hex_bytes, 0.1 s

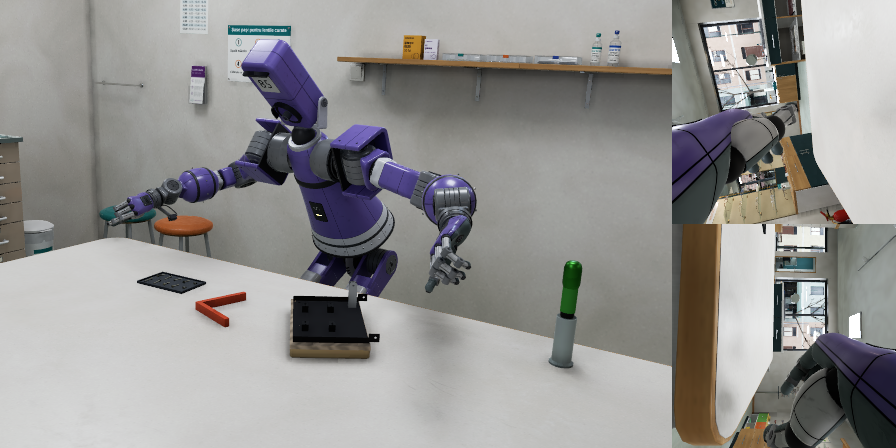R -679 508 2044, -83 49 -25, 11 -28 -95, 23, tips 15 20 124, 15 73 126, 6 43 74, -10 41 66. L 258 353 1111, 52 48 -71, 77 10 63, 0, tips 64 -95 80, 23 -81 105, 5 -84 111, -13 -78 105. Base. Camera 1324, 1 23 97, 100 -4 0

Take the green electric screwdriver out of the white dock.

800800800800800800C368008008008008008008008008008008008007B88D989D6D27847A5FFF800800800800800800800800800800800800800800800
